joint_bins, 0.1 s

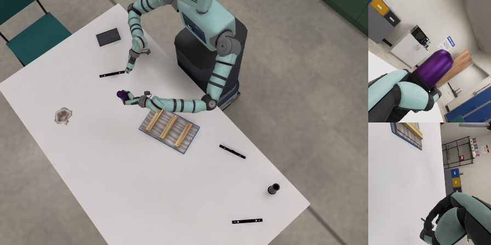R joints 39 46 -40 124 45 -96 47, 504 -172 105, 33 -36 -87, 80 60 5, 0, tips 15 34 90, 16 45 91, 6 36 58. L joints 58 36 -26 83 103 -35 71, 646 40 335, -3 -100 8, -99 4 16, 0, tips 31 -50 88, 16 -30 66, 4 -27 63. Torso joints 220. Base. Camera 833 875 1909, -19 -29 -94, -76 65 -5

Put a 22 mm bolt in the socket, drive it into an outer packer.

138 120 122 122 126 131 118 0 128 128 128 128 128 128 128 128 128 136 124 124 120 129 124 134 0 128 128 128 128 128 128 128 128 128 128 128 128 128
